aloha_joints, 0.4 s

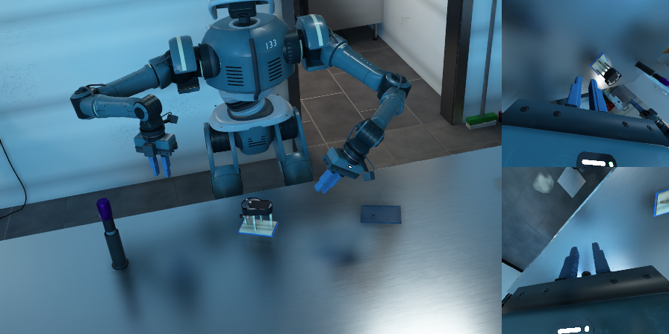R joints 65 75 -56 120 -91 101 -105, 372 -337 172, 0 0 -100, 52 85 0, 26. L joints 68 36 -67 77 -74 76 44, 525 98 119, -11 -64 -76, 20 -77 61, 14. Torso joints 338. Base. Camera 1921 -257 1130, -84 10 -54, 18 98 -10
[1.181, 0.621, -1.172, 1.342, -1.285, 1.334, 0.759, 0.13, 1.128, 1.303, -0.980, 2.092, -1.586, 1.767, -1.838, 0.24, 0.338, 0.000, 0.000, 0.000]

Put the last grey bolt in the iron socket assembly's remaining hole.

[1.300, 0.668, -1.308, 1.345, -1.417, 1.413, 1.473, 0.16, 1.128, 1.304, -0.980, 2.091, -1.586, 1.767, -1.838, 0.24, 0.338, 0.000, 0.000, 0.000]
